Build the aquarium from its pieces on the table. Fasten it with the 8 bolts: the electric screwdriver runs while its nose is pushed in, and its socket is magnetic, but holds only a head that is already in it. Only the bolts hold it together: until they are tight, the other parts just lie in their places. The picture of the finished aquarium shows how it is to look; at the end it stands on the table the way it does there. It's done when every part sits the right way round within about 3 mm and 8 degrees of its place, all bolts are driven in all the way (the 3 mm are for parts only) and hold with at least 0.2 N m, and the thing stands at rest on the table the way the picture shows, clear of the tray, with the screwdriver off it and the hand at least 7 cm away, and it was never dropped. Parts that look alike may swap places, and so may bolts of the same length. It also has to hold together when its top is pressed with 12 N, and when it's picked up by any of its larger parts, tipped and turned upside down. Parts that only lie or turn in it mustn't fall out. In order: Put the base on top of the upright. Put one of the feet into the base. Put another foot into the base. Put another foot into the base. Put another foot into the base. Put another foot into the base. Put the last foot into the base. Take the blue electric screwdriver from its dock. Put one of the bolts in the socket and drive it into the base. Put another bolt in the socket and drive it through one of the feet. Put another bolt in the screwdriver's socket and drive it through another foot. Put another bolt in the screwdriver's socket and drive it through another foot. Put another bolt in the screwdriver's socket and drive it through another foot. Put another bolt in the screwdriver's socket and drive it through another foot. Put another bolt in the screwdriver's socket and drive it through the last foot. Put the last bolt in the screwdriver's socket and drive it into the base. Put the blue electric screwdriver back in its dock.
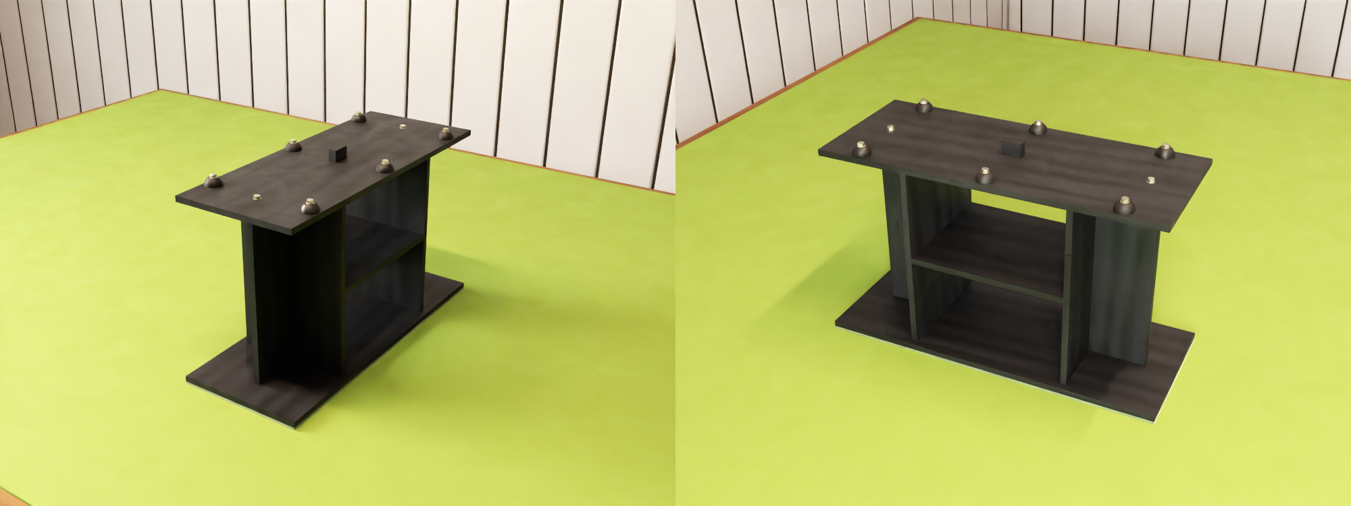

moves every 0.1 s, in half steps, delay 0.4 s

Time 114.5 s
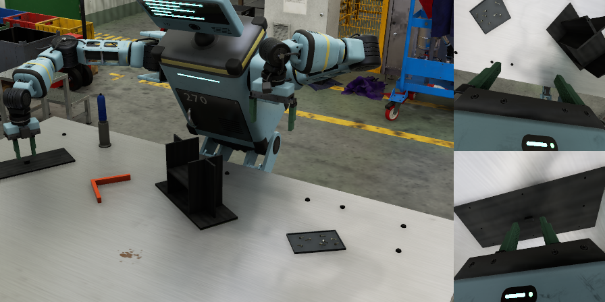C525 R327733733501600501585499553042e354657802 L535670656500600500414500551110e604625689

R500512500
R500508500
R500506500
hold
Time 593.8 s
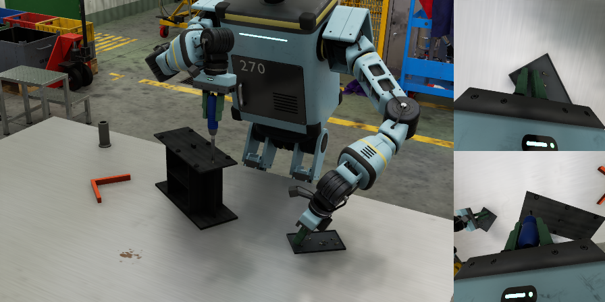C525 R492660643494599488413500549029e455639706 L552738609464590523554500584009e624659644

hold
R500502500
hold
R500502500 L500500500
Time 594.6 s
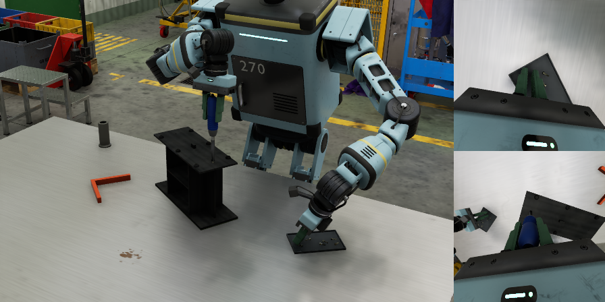C525 R492661643494599488413500549029e455640706 L552738609464590523554500584009e624659644

hold
R500500500
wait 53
R498500498
R500500498
R502500498
R504500499
R502500502
R503500504
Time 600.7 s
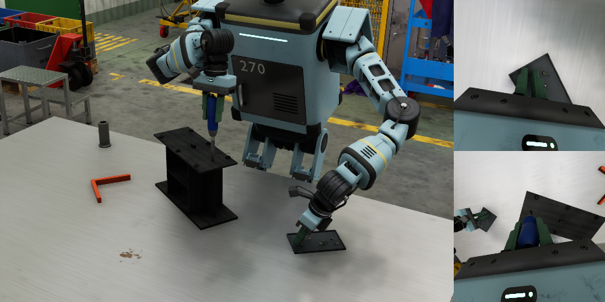C525 R492661643494599488413500549029e455640706 L552738608464590523554500584009e624659644

R501500504
R498500502
R496500503
R495500503500500500500
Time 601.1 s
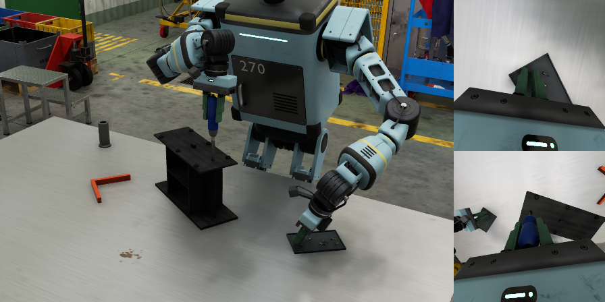C525 R492661643493599488413500549029e455640706 L552738608464590523554500584009e624659644

R496500501
R498500498
R499500496
R502500498
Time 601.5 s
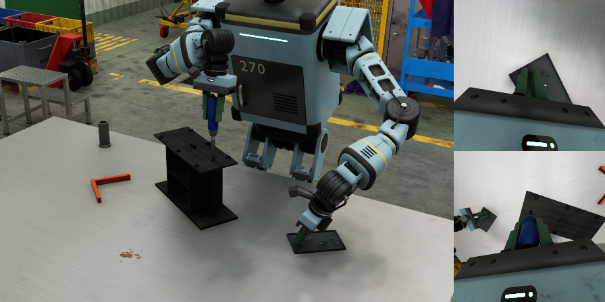C525 R492661644494599488413500549029e455640706 L552738608464590523554500584009e624659644

hold
R500500502
hold
R500500500
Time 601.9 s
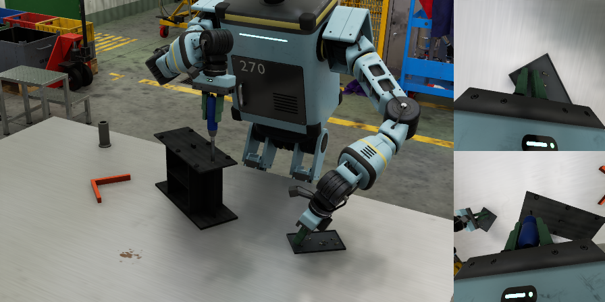C525 R491661643494599488413500549029e455640706 L552738608464590523554500584009e624659644

hold
hold
hold
hold
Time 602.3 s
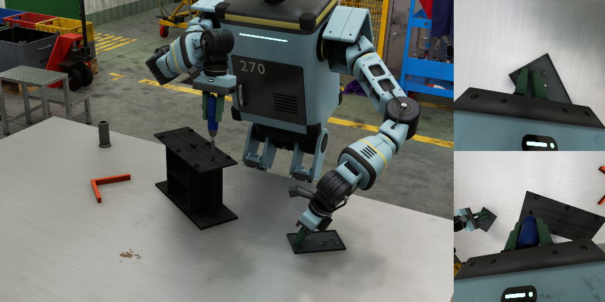C525 R492661644494599488413500549029e455641706 L552738608464590523554500584009e624659644

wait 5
R500498500
R500496500
R500494500
R500492500
hold
R500494500
hold
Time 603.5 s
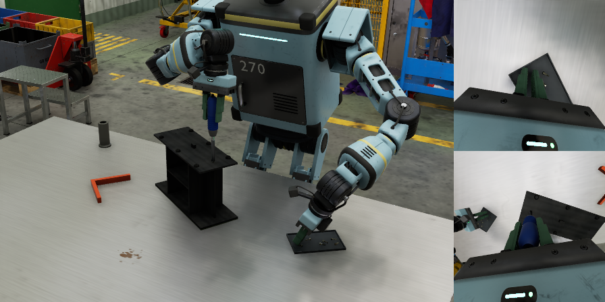C525 R492661643493599488413500549029e455640706 L552738608464590523554500584009e624659644

R500494500
hold
R500494500
R500494500
